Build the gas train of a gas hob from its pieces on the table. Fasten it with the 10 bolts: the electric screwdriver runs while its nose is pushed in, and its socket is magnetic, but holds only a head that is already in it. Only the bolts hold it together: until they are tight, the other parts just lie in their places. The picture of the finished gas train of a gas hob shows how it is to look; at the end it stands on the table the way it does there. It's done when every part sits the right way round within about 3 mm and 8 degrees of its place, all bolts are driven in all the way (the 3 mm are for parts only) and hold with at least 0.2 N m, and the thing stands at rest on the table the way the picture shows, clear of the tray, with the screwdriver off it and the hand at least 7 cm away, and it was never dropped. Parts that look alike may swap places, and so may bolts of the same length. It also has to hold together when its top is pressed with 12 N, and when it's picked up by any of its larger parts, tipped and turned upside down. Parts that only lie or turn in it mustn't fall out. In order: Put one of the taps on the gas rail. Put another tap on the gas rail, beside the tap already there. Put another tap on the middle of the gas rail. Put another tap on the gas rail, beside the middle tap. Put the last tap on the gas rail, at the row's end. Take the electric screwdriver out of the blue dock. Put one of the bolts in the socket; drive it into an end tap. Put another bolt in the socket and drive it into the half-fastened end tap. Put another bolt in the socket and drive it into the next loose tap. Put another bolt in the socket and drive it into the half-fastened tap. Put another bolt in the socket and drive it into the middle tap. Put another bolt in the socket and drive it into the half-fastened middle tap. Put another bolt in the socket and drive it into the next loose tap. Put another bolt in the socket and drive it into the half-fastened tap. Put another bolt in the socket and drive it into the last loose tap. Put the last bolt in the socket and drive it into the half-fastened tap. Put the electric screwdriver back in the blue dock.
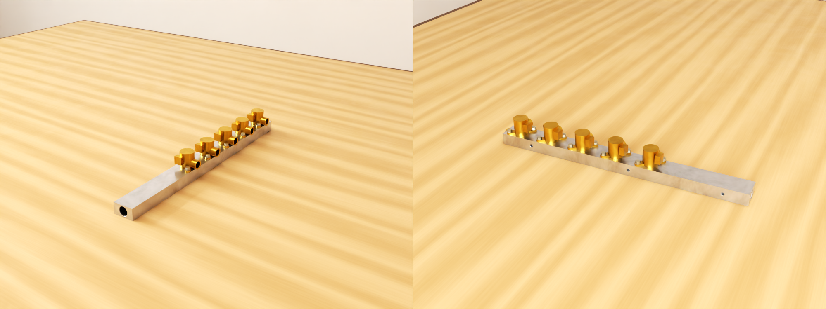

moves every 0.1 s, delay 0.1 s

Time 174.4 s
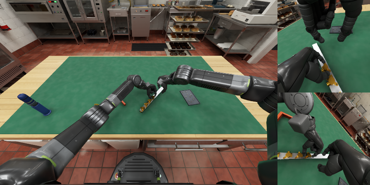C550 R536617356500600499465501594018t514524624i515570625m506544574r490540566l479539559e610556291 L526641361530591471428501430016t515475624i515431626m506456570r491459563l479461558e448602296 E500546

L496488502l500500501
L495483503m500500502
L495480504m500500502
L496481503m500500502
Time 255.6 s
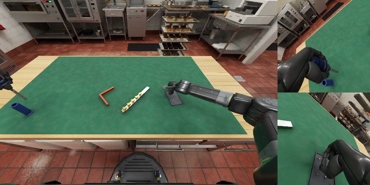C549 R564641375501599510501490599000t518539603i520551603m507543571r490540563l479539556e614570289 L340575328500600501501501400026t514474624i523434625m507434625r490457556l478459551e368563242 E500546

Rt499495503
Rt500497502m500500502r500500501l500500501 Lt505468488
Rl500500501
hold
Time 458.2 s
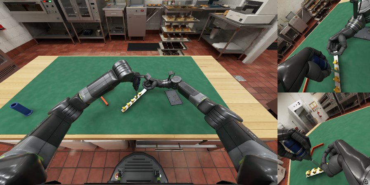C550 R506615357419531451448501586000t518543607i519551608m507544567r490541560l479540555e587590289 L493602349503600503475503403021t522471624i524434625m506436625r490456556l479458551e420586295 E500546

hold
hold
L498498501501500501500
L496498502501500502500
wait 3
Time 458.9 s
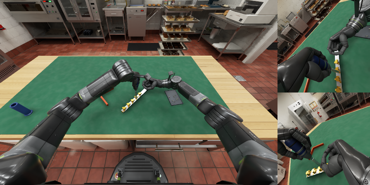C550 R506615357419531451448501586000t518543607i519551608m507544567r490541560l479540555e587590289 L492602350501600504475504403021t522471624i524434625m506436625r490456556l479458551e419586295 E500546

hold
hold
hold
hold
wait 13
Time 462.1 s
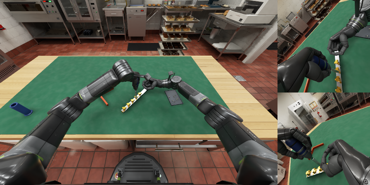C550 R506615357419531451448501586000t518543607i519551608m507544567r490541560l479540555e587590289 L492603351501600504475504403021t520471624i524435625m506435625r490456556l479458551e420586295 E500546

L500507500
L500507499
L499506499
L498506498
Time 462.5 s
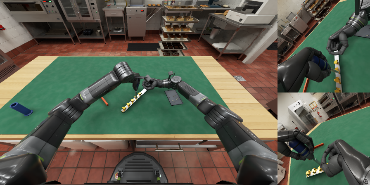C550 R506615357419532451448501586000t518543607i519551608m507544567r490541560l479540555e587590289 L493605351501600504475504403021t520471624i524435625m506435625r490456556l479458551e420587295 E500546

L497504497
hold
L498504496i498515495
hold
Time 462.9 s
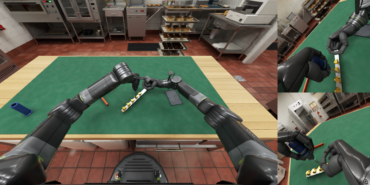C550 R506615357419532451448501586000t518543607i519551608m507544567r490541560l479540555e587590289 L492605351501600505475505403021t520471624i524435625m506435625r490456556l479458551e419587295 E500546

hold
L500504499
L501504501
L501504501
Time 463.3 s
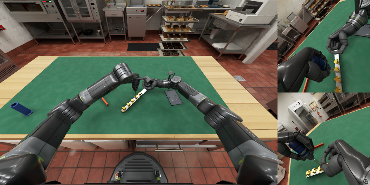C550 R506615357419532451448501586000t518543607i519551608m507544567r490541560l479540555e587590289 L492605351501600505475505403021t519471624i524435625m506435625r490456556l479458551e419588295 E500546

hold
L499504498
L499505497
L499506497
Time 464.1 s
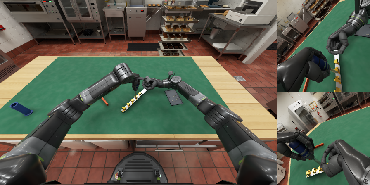C550 R506615357419532451448501586000t518543607i519551608m507544567r490541560l479540555e587590290 L492605351501600505475505403021t519471624i524435625m506435625r490456556l479458551e419588295 E500546

hold
hold
hold
Le521531486
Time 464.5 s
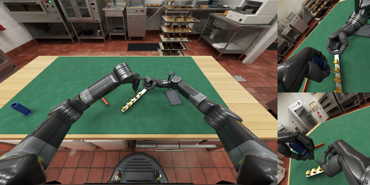C550 R506615357419532451448501586000t518543607i519551608m507544567r490541560l479540555e587590290 L493605352501600505475505403021t519472624i524435625m506435625r490456556l479458551e419588295 E500546

hold
hold
hold
hold
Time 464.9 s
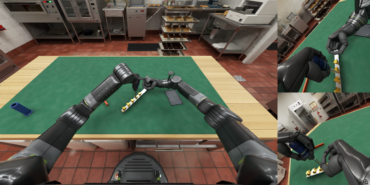C549 R513618363419532451449501586000t518543607i519551608m507544567r490541560l479540555e594593294 L500609357501600505474505404021t519472624i524436625m506435625r490456556l479458551e432598298 E500546

hold
hold
hold
hold
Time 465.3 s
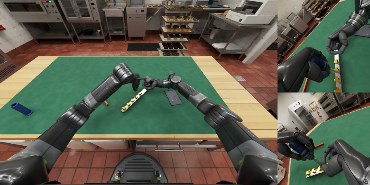C550 R506615357419532451448501586000t518543607i519551608m507544567r490541560l479540555e587590290 L492606352501600505475505403021t519472624i524436625m506435625r490456556l479458551e425595292 E500546

hold
hold
hold
hold
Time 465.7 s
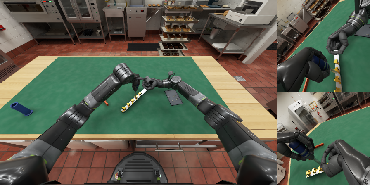C550 R506615357419532451448501586000t518543607i519551608m507544567r490541560l479540555e587590290 L492606352501600505475505403021t519472624i524436625m506435625r490456556l479458551e425595292 E500546

hold
hold
hold
hold
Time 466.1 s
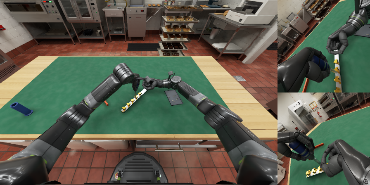C550 R506615357419532451448501586000t518543607i519551608m507544567r490541560l479540555e587590290 L492606352501600505475505403021t519472624i524436625m506435625r490456556l479458551e425595292 E500546

hold
hold
hold
hold
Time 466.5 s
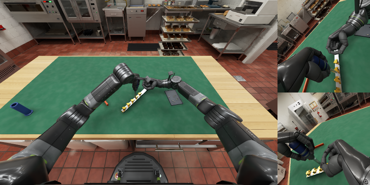C550 R506615357419532451448501586000t518543607i519551608m507544567r490541560l479540555e587590290 L492606352501600505475505403021t519472624i524436625m506435625r490456556l479458551e425595292 E500546

hold
hold
hold
hold
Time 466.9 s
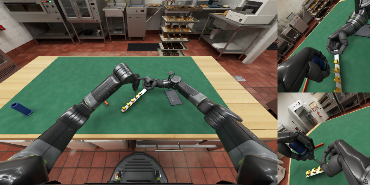C550 R506615357419532451448501586000t518543607i519551608m507544567r490541560l479540555e587590290 L492606352501600505475505403021t519472624i524436625m506435625r490456556l479458551e425595292 E500546

hold
hold
L499504498
L499502498
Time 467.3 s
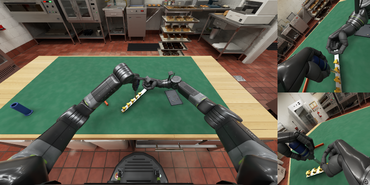C550 R506615357419532451448501586000t518543607i519551608m507544567r490541560l479540555e587590290 L492606351501600505475505403021t519472624i524436625m506435625r490456556l479458551e425595292 E500546

L500499498499500499500
L501497497498500499500
L501497497498500498500
L501498497497500498500t501467486
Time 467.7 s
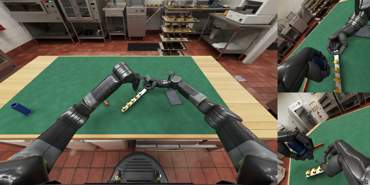C550 R506615357419531451448501586000t518543607i519551608m507544567r490541560l479540555e587590289 L493604351502600503475503403022t519472624i524436625m506435625r490456556l479458551e425595292 E500546

L500498497498500498500
hold
hold
hold
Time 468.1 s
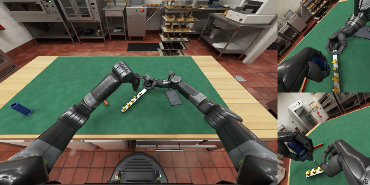C550 R506615357419532451448501586000t518543607i519551608m507544567r490541560l479540555e587590289 L493605350504600501475502403022t519472624i524436625m506435625r490456556l479458551e425595291 E500546

hold
hold
R499499499
hold
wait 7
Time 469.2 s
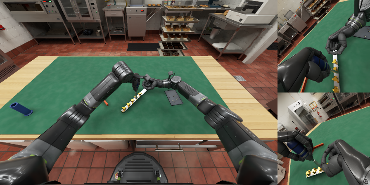C550 R506615357419531451448501586000t518543607i519551608m507544567r490541560l479540555e587590289 L493604350504600501475502403022t519472624i524436625m506435625r490456556l479458551e425595291 E500546

hold
hold
hold
hold
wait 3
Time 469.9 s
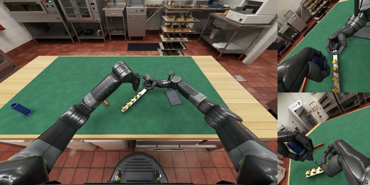C550 R505615357419531451448501586000t518543607i519551608m507544567r490541560l479540555e587590289 L493605350504600501475502403022t519472624i524436625m506435625r490456556l479458551e425595291 E500546

hold
hold
hold
hold
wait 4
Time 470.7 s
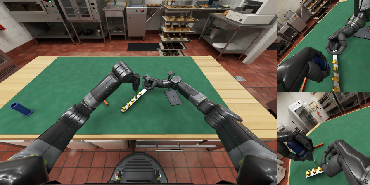C550 R506615357419531451448501586000t518543607i519551608m507544567r490541560l479540555e587590289 L493605350504600501475502403022t519472624i524436625m506435625r490456556l479458551e425595291 E500546

hold
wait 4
L499495499
L499493499
L499491500
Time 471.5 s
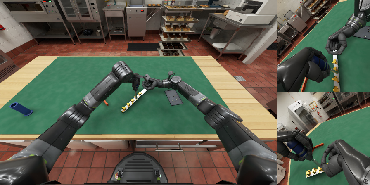C550 R506615357419531451448501586000t518543607i519551608m507544567r490541560l479540555e587590289 L493604350504600501475502403022t519472624i524436625m506435625r490456556l479458551e425595291 E500546

L500493499501500500500
L500495499
L500497499t502467486
hold
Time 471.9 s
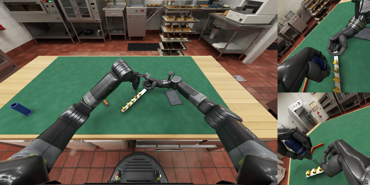C550 R506615357419531451448501586000t518543607i519551608m507544567r490541560l479540555e587590289 L493602350504600502475503403022t519472624i524436625m506435625r490456556l479458551e425594292 E500546

hold
hold
hold
hold
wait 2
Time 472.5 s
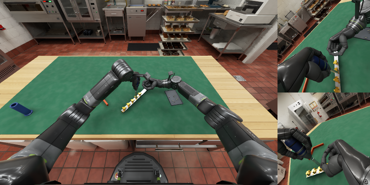C550 R505615357419531451448501586000t518543607i519551608m507544567r490541560l479540555e587590289 L493602350504600502475503403022t519472624i524436625m506435625r490456556l479458551e425594292 E500546

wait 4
Lt500467487
hold
hold
Lt501467486
hold
hold
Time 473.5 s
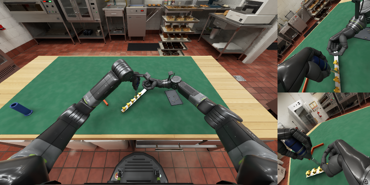C550 R506615357419531451448501586000t518543607i519551608m507544567r490541560l479540555e587590289 L493602350504600502475503403022t519472624i524436625m506435625r490456556l479458551e425594292 E500546

hold
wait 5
Lt500467486
hold
hold
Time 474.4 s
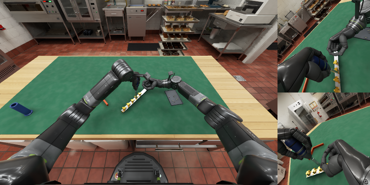C550 R506615357419531451448501586000t518543607i519551608m507544567r490541560l479540555e587590289 L493602350504600502475503403022t519472624i524436625m506435625r490456556l479458551e425594292 E500546

hold
hold
hold
Li498513496
hold
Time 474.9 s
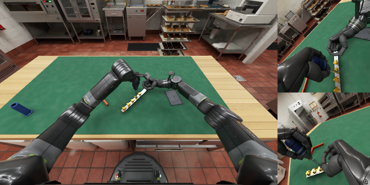C550 R506615357419531451448501586000t518543607i519551608m507544567r490541560l479540555e587590289 L493602350504600502475503403022t519472624i524436625m506435625r490456556l479458551e425594292 E500546

L499498499i497514495
L497499499
L496502500
L497505500
L499507499
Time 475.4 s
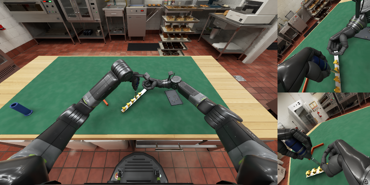C550 R505615357419531451448501586000t518543607i519551608m507544567r490541560l479540555e587590289 L492603351504600502475503403022t519472624i524435625m506435625r490456556l479458551e425594292 E500546

L500507499
L500506500
L500502500
L501499499
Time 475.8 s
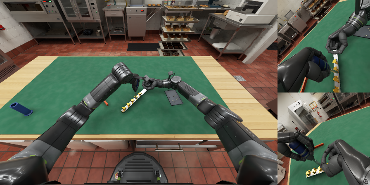C550 R506615357419531451448501586000t518543607i519551608m507544567r490541560l479540555e587590289 L492606351504600502475503403022t519472624i524436625m506435625r490456556l479458551e424596291 E500546

L503499498
L503499498
hold
L500499499
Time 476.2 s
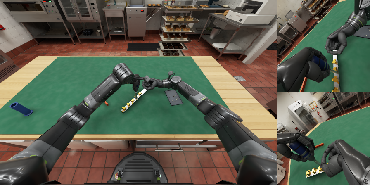C550 R506615357419532451448501586000t518543607i519551608m507544567r490541560l479540555e587590289 L493606351504600502475503403022t519472624i524436625m506435625r490456556l479458551e425596291 E500546

L498499500
L497499500
L496498500
hold
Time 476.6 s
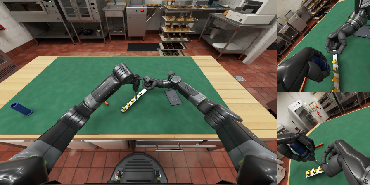C550 R505615357419531451448501586000t518543607i519551608m507544567r490541560l479540555e587590289 L493607351504600502475503403022t519472624i524436625m506435625r490456556l479458551e425596291 E500546

L499498499
L500499499
L500500499
L500500499
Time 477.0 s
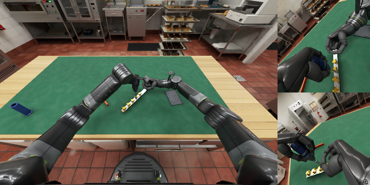C550 R505615357419531451448501586000t518543607i519551608m507544567r490541560l479540555e587590289 L493607351504600502475503403022t519472624i524436625m506435625r490456556l479458551e425596290 E500546

hold
hold
hold
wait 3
Le520518491
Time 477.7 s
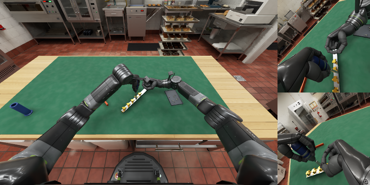C550 R506615357419531451448501586000t518543607i519551608m507544567r490541560l479540555e587590289 L493608351504600502475503403022t519472624i524436625m506435625r490456556l479458551e425596290 E500546

hold
hold
hold
hold
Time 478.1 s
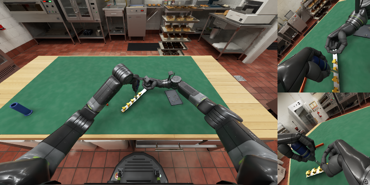C550 R505615357419531451448501586000t518543607i519551608m507544567r490541560l479540555e587590289 L493607351504600502475503403022t519472624i524436625m506435625r490456556l479458551e429601288 E500546

hold
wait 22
Rt501508496i501494498
Rt500498506i498505509m500500502
Rt497478516i496529518r500500502l500500501
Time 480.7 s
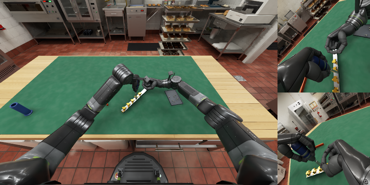C550 R505615357419531451448501586000t518543608i519551609m507544567r490541560l479540555e587590289 L493607351504600502475503403022t519472624i524436625m506435625r490456556l479458551e430601288 E500546

Rt497456516i495547516m500500505l500500502
Rt497453509i497544505m499500505r499501503l500500503
Rt500466501i500525498m499500505r500500502
Ri501511497r500500502
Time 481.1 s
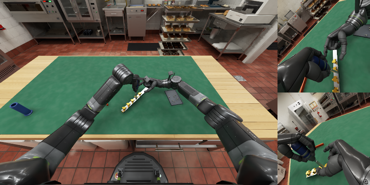C550 R505615357419531451448501586049t515505625i514594626m506543572r490542562l479540557e587590289 L493607351504600502475503403022t519472624i524436625m506435625r490456556l479458551e430601288 E500546

Rt500493499m500500501l500500502
Rr500500502
Rr500499501
Ri500501500r500499501l500499501
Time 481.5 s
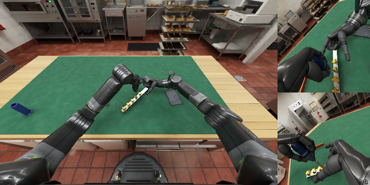C550 R505615357419531451448501586072t515488623i515605623m506543574r490541565l479540559e587590289 L493607351504600502475503403022t519472624i524436625m506435625r490456556l479458551e430601288 E500546

Rr500499501
hold
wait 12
Rt500509502i500495502
R498499498t500514502i500490502
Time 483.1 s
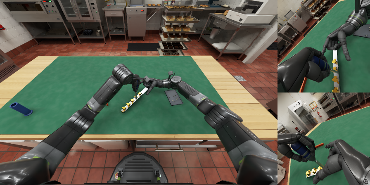C550 R505615357419531451448501586072t515488623i515606624m506543574r490540566l479539560e587590289 L493607351504600502475503403022t519472624i524436625m506435625r490456556l479458551e430601288 E500546

R496499498t500514501i500489501
R493499497i500488500
R492499497i500489500
R491500496i500488500
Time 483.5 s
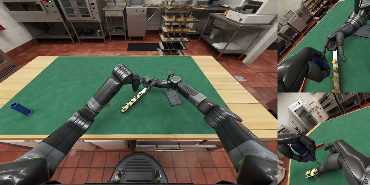C550 R504615357419531451448501586048t515504627i515591625m506543574r490540566l479539560e587590289 L493607351504600502475503403022t519472624i524436625m506435625r490456556l479458551e430601288 E500546

R491500496t500501498i500488500
R490499495t500507500i500488500
R489498495t500512500i500495500
R487498493t500511500i500496500
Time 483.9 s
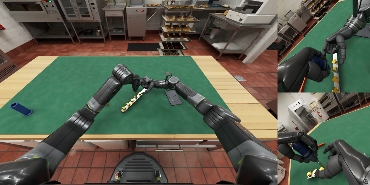C550 R500615355419531451448501586037t515508625i515576625m506543574r490540566l479539560e586591289 L493607351504600502475503403022t519472624i524436625m506435625r490456556l479458551e430601288 E500546

R486498492t500510500
R486498491t501504500i501490499m500500499r500500499l500500499
R488498492t501515497i502480495m500500497r500500497l500500497
R491498493t502527493i503471491m500500497l501500497
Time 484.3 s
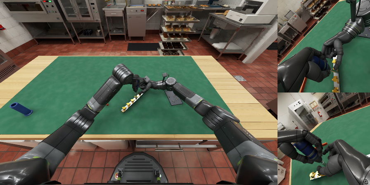C550 R495615352419532451448501586023t515519625i516570625m506543574r490540566l479539559e586592288 L493607351504600502475503403022t519472624i524436625m506435625r490456556l479458551e430601288 E500546

R494498496t500499500i499508501m500500501r500500501l500500501
R497498497t499491502i499515503l500500502
Rt500503500i500498501m500501502r500500501l500500501 L500499499
Rt502521495i503478494m500500498r500500498l500501498
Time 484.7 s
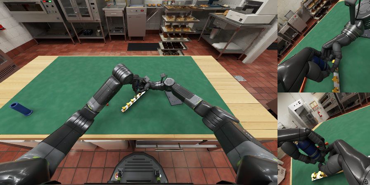C550 R493614351419531451448501586020t515522624i515572625m506543574r490540566l479539559e586592288 L493607351504600502475503403022t519472624i523436625m506435625r490456556l479458551e430601288 E500546

Rt503533488i505465486m500500497r500500497l501500497 L500498499
Rt503529489i505472488m500500497r500500497l501500497
Rt503528489i504472488m500500497r500500497l501501498
Ri504473488m500500497r500500497l500500498
